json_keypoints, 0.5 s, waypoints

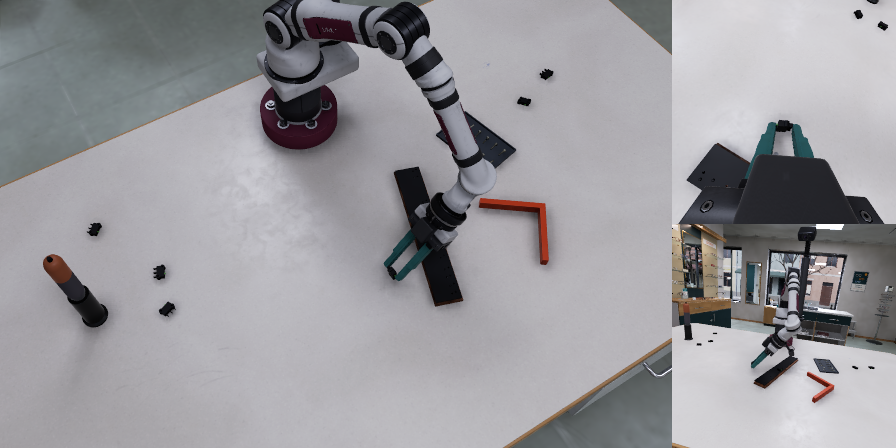R 439 -29 38, 0 -61 -79, -99 -12 9, 23. Camera 888 -409 1184, -44 25 -86, 50 86 -1
{"arm": {"points": [439.2, 44.4, 132.9, 460.5, -26.7, 36.2, 418.0, -31.8, 40.2]}}

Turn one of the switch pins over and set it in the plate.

{"arm": {"points": [421.3, 49.0, 167.9, 421.0, 25.9, 48.4, 387.0, 5.8, 59.4]}}
